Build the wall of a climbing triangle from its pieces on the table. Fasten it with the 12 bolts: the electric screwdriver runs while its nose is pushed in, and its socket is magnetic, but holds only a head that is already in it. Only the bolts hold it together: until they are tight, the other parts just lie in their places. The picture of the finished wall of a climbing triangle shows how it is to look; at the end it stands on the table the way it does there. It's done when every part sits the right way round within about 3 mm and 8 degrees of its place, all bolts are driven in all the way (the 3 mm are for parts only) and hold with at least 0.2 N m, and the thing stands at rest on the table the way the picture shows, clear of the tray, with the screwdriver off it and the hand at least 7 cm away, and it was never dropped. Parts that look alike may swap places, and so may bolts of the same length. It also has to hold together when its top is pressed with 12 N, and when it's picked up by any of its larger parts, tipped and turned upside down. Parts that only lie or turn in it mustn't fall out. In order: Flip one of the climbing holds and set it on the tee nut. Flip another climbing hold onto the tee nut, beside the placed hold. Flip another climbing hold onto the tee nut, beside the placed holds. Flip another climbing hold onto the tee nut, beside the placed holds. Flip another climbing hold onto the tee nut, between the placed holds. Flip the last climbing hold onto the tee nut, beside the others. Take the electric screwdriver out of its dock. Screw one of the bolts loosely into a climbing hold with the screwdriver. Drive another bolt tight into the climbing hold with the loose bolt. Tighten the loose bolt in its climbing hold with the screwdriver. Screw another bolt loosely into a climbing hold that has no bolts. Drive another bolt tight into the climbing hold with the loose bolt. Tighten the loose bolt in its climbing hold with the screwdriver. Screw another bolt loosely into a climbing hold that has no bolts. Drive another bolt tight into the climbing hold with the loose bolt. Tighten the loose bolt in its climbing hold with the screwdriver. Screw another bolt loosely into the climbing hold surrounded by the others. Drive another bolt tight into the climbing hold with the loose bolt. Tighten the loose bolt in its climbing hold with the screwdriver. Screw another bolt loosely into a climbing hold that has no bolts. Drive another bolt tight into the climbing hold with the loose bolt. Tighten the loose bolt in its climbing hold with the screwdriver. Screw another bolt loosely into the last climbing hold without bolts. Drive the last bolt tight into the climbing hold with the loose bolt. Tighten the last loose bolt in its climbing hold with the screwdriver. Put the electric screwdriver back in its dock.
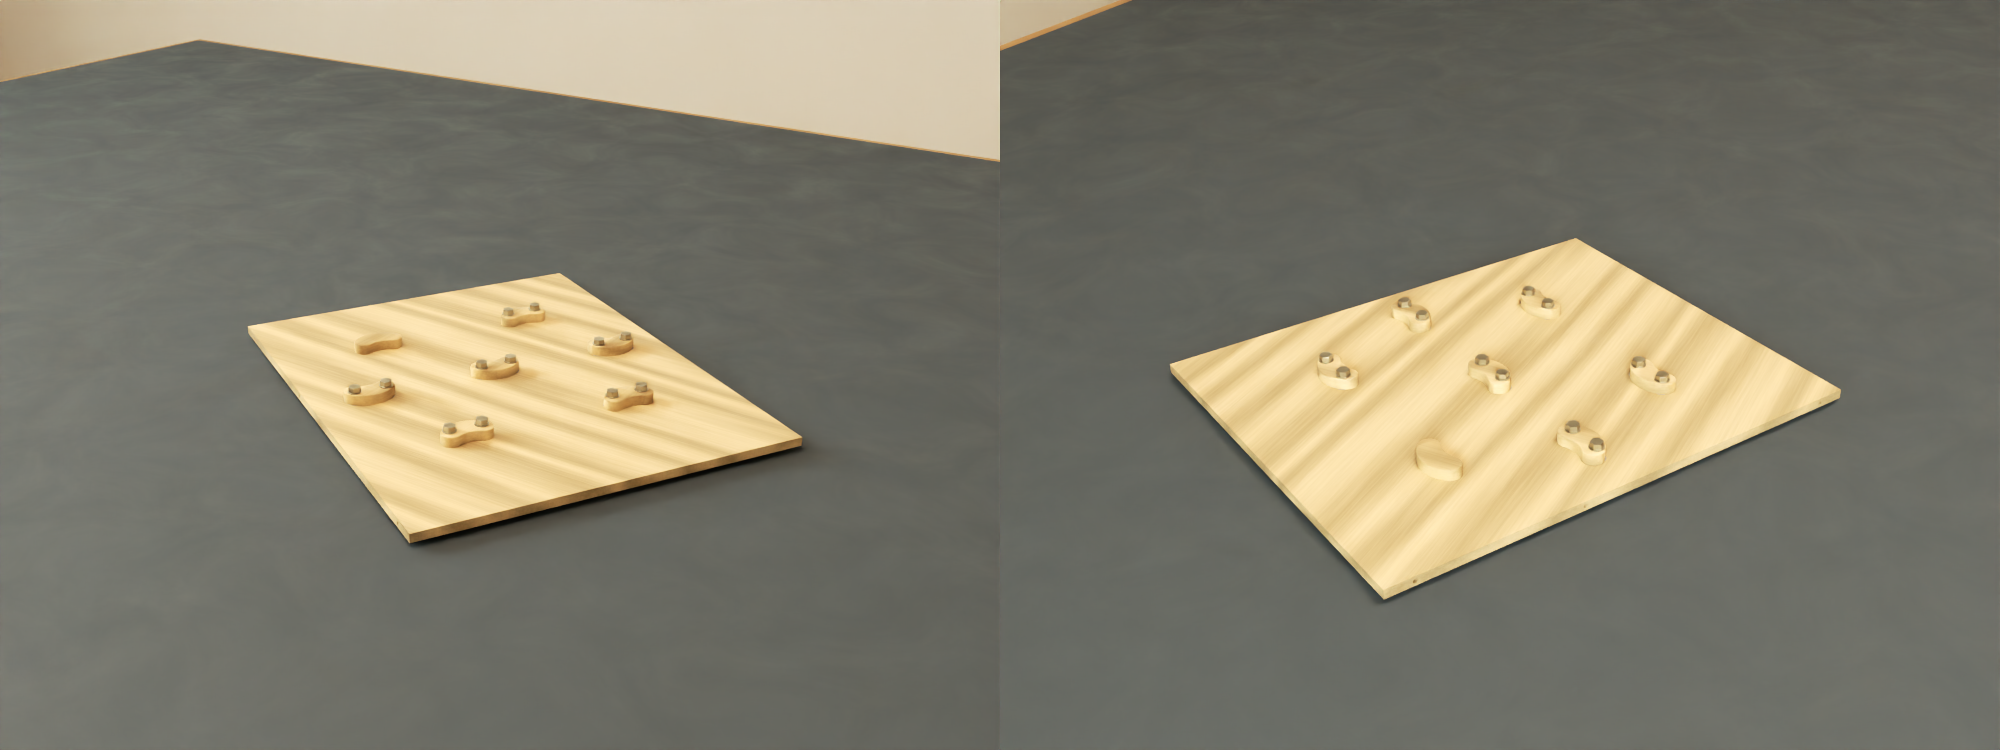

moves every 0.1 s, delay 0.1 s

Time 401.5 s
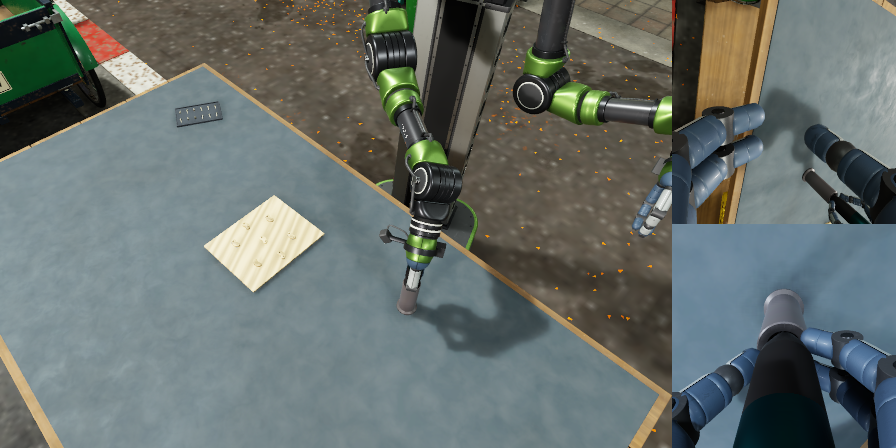C551 R539712385499600501528499596022t500479645i512519646m488517646e528643487 L651682393468584455449445433026t500522646i512479647m488479647e623668493

R500445501
R499442500
R499444501m500484493
R499451502
R499460502
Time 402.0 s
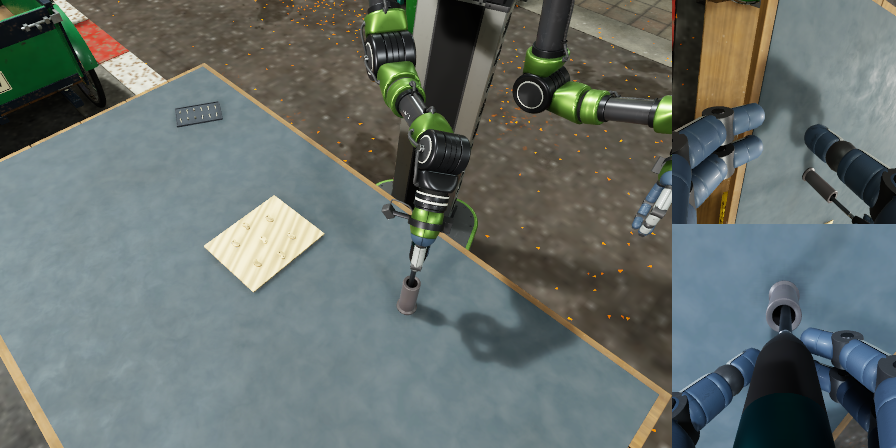C551 R539693386499600501528499596022t500479645i512519646m488518646e528644488 L652682394468584455449445433026t500522646i512479647m488479647e623668493

R499473502
hold
R500493501
hold
hold
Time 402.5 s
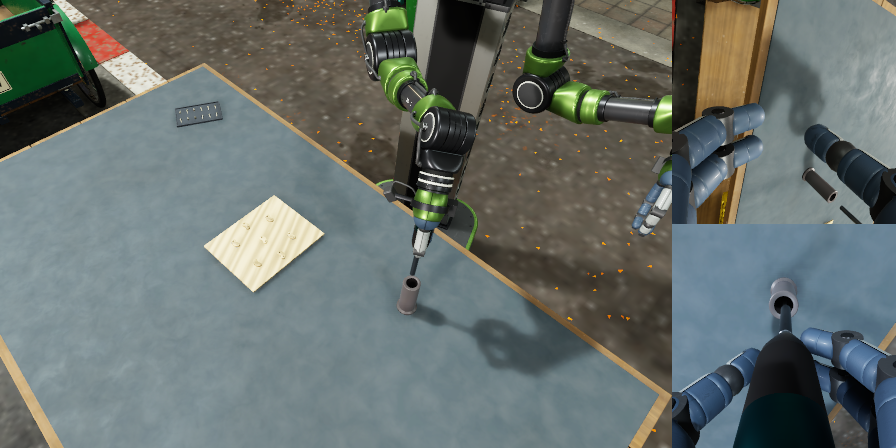C551 R539683386499600501528499596022t500479645i512519646m488518646e529643486 L651682394468584455449445434026t500522646i512479647m488479647e623668493

hold
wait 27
R498498501500501499500
R493498500499505496500
R486498499498511492500
R475499496497520487500
